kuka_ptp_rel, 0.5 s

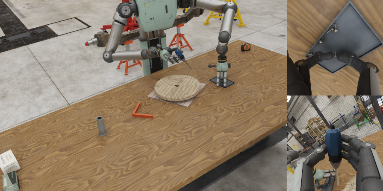R joints 14 35 -55 123 29 -15 142, 565 -16 1038, 86 49 16, 50 -71 -50, 25, tips 0 -23 145, 23 19 147, 0 19 146, -23 19 146. L joints 80 45 -104 87 -62 -11 96, 575 293 769, 13 -1 -99, -82 56 -11, 7, tips 0 13 129, 23 -102 129, 0 -11 131, -23 -102 129. Torso joints 723. Base. Camera 2112 -591 1801, -83 17 -53, 27 96 -11

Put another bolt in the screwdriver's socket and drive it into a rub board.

R: PTP_REL {A1 0.11, A2 -0.01, A3 0.05, A4 0.13, A5 -0.07, A6 -0.24, A7 0.01}
R: GRIP(10.1)
L: PTP_REL {A1 0.76, A2 -0.53, A3 -2.23, A4 -0.33, A5 1.57, A6 0.65, A7 0.40}
SET_torso({t1 -1.5})
